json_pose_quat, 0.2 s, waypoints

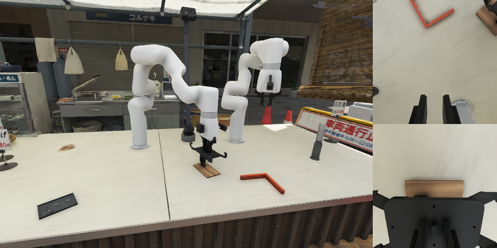R 416 10 128, 0 0 -100, 95 30 0, 18. L 400 300 340, 0 -1 -100, -50 -87 0, 20. Camera 1206 -245 491, -94 18 -29, 18 98 2
{"right": {"position": [0.416, 0.010, 0.128], "rotation": [0.001, -0.590, -0.807, -0.002], "gripper": 0.018}, "left": {"position": [0.400, 0.300, 0.340], "rotation": [0.002, 0.966, -0.257, 0.002], "gripper": 0.020}}

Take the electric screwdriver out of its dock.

{"right": {"rotation": [0.000, -0.590, -0.807, -0.003]}}
